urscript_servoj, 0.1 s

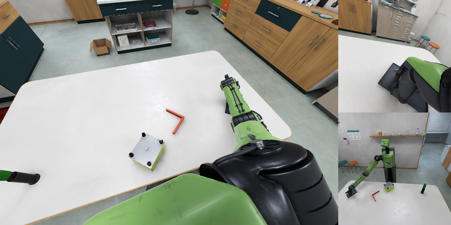R joints 26 40 51 -80 110, 460 -627 770, 24 -8 -97, -56 -82 -7, 0, tips 18 40 105, 19 54 107, 7 44 66, -10 42 58. Torso joints 692. Base. Head -22 56. Camera 116 -27 1435, 52 -21 -83, -38 -93 0
servoj([0.4560, 0.6958, 0.8860, -1.4011, 1.9272])
rq_move(255)
set_thumb([0.018, 0.040, 0.105])
set_index([0.019, 0.054, 0.107])
set_middle([0.007, 0.044, 0.066])
set_ring([-0.010, 0.042, 0.058])
set_torso([0.692])
set_base([0.000, 0.000, 0.0000])
set_head([-0.3855, 0.9772])

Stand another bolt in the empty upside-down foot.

servoj([0.4593, 0.7068, 0.9235, -1.4551, 1.9205])
set_thumb([0.018, 0.041, 0.105])
set_index([0.019, 0.052, 0.106])
set_middle([0.007, 0.044, 0.067])
set_ring([-0.010, 0.042, 0.059])
set_base([0.000, 0.000, 0.0002])
set_head([-0.3847, 0.9745])
